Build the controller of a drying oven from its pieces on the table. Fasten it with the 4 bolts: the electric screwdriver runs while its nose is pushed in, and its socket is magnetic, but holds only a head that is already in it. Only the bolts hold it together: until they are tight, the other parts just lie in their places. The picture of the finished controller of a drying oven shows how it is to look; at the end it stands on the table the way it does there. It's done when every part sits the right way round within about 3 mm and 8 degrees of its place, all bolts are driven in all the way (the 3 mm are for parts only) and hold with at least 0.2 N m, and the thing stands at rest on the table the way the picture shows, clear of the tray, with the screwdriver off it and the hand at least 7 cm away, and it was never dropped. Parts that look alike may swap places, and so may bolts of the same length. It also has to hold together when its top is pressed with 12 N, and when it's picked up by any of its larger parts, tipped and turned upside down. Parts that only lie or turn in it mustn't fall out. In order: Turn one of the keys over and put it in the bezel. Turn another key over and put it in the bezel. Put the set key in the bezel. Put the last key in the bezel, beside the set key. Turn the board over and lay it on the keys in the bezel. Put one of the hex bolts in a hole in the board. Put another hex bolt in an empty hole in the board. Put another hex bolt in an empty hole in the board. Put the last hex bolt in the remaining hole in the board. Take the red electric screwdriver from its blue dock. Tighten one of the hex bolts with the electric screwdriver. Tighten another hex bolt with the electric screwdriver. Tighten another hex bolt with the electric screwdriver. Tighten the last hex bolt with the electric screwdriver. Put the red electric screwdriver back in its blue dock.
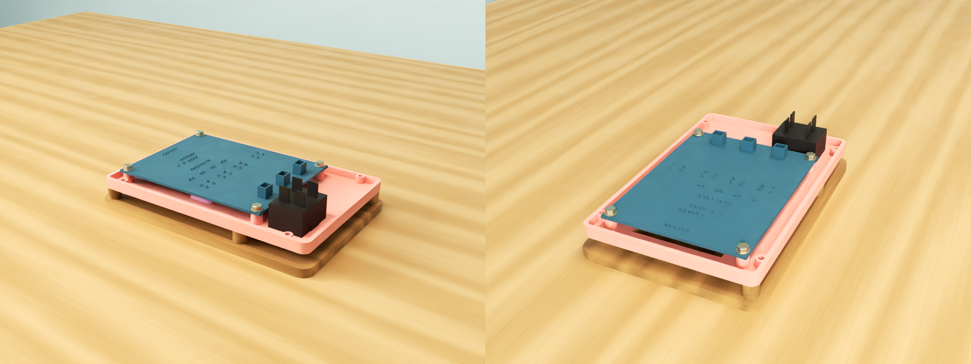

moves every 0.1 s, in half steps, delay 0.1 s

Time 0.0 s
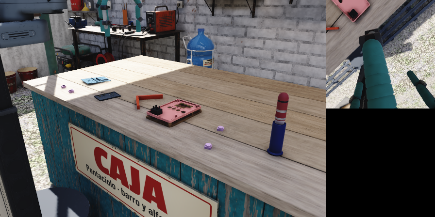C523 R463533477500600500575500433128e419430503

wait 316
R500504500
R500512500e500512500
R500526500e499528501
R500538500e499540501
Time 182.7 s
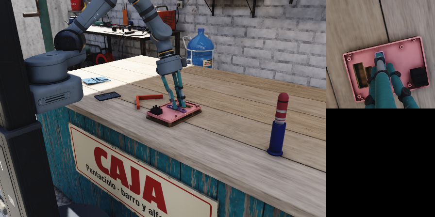C523 R515612517525594477476483404028e460497530

R499506501
R500506500500500500514
R500502500500500500507
hold
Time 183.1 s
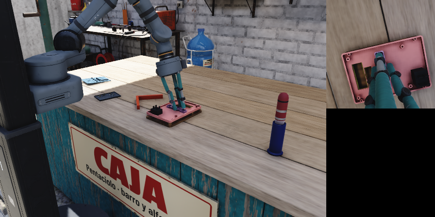C523 R515614517525594477476483404030e460498530

hold
hold
hold
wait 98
R500496500
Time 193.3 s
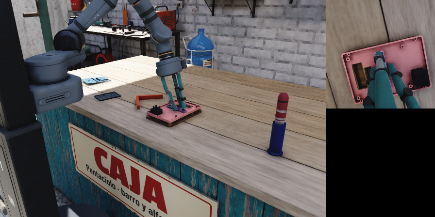C523 R515614517525594477476483404035e460498530

R501492501
R501478501
R500458503
R500446500
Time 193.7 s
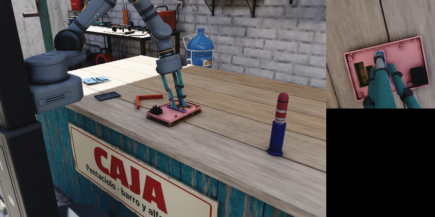C523 R515610518525594477476483404035e459496530

R500444500
R501454499
R500468500
R501484499
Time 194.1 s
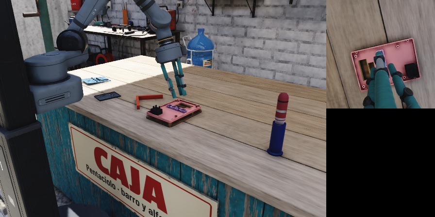C523 R515599518525594477476483404035e454490529

hold
R500500500
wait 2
B500501500
B500508500
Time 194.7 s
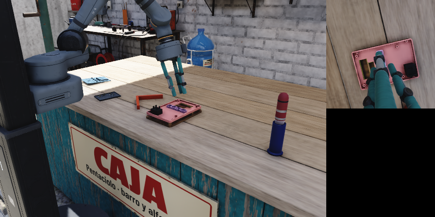C523 R515598518525594477476483404035e454488528

B500521500
B501536500
B501548501
R499498504 B500555501
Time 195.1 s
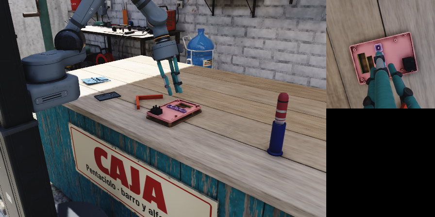C523 R509598523524594477476483404035e448489534

B500559501
B501559501
B501555501
B500548500
